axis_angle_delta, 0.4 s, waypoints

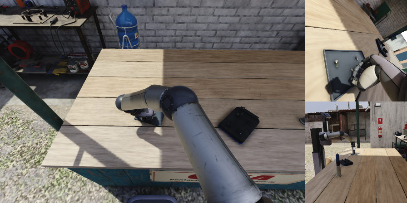R 514 28 1, 0 0 -100, 23 -97 0, 0, tips 15 34 89, 16 46 91, 6 37 56, -9 35 49. Base. Head 0 50. Camera 128 0 603, 64 0 -77, 0 -100 0

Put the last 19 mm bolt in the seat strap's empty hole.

position: 0.0 0.1 1.8; thumb: 0.0 0.2 -0.1; index: 0.0 -0.2 -0.1; middle: 0.0 0.0 0.0; ring: 0.0 0.0 -0.1
base: 0.0 0.0 0.0
